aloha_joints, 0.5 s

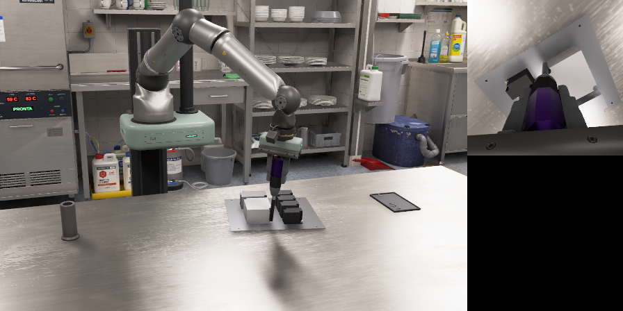R joints -6 57 30 76 -28 61 -101, 597 246 152, -9 -4 -100, -61 -79 9, 31. Torso joints 583. Base. Camera 1755 -285 595, -90 31 -29, 32 95 2
[-0.112, 0.995, 0.522, 1.323, -0.496, 1.059, -1.756, 0.28, 0.583, 0.000, 0.000, 0.000]

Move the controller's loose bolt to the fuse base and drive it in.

[-0.075, 1.007, 0.590, 1.336, -0.566, 1.070, -2.051, 0.19, 0.583, 0.000, 0.000, 0.000]
